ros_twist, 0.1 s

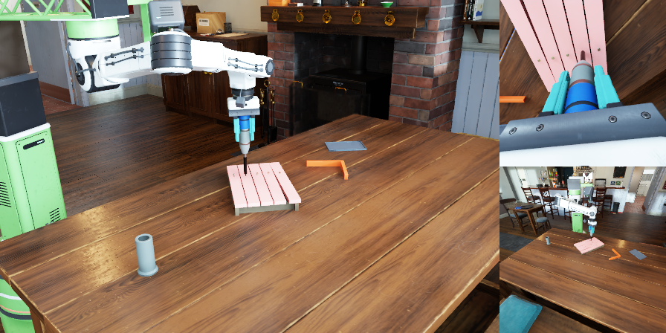R 702 199 172, 0 0 -100, -85 -52 0, 35. Base. Camera 1329 -1084 625, -40 84 -36, 91 42 -3

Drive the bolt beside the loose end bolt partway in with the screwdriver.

twist: {linear: {x: 0.005, y: 0.007, z: -0.019}, angular: {x: 0.00, y: 0.00, z: 0.00}}
gripper: {position: 0.000}
cmd_vel: {linear: {x: 0.000, y: 0.000}, angular: {z: 0.00}}
